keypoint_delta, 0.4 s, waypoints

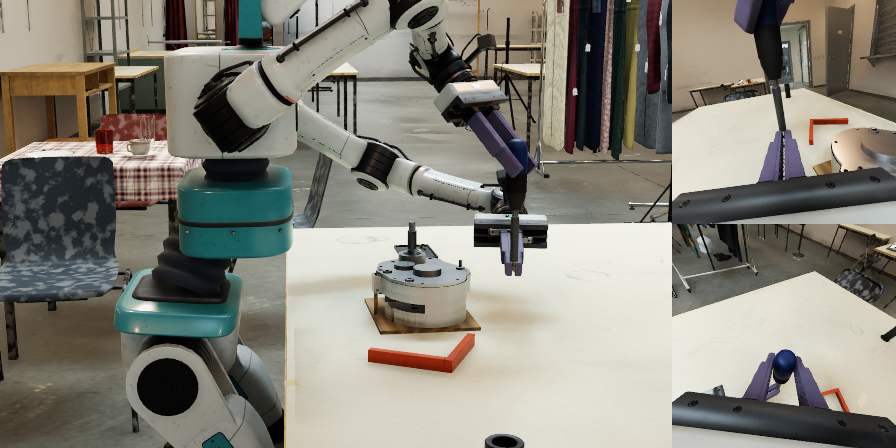R 296 242 1561, 52 70 -49, -68 -1 -74, 34. L 292 414 1575, -12 21 -97, -99 0 13, 4. Base. Camera 519, 0 21 98, 100 1 0

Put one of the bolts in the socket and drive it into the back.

R500502500494499495507500510 L499499500486498501516498497 B500500500
